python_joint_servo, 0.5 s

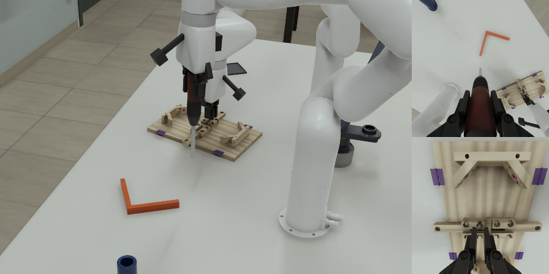R joints 23 9 19 135 -5 37 -118, 388 -39 78, 0 0 -100, 30 95 0, 11. L joints -2 -38 3 133 0 84 44, 351 328 335, 2 2 -100, 70 -71 0, 34. Camera 65 1464 896, 19 -84 -51, -97 -24 4
right.servo_j([0.394, 0.148, 0.331, 2.352, -0.079, 0.645, -2.052])
right.gripper.move(0.011)
left.servo_j([-0.039, -0.661, 0.046, 2.314, 0.005, 1.465, 0.773])
left.gripper.move(0.034)

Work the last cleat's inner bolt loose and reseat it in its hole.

right.servo_j([0.394, 0.147, 0.331, 2.354, -0.079, 0.645, -2.052])
left.servo_j([-0.043, -0.663, 0.037, 2.315, -0.002, 1.466, 0.761])
left.gripper.move(0.000)
